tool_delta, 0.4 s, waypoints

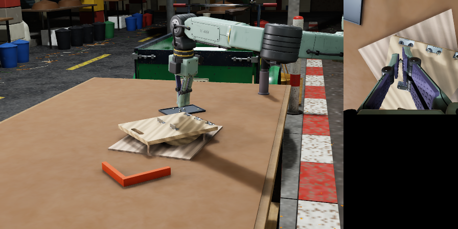R 25 389 1498, -5 99 9, 70 10 -71, 5. Base. Camera 483, -1 28 96, 100 2 0

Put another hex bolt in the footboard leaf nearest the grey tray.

R508513500502507580495 B500500500
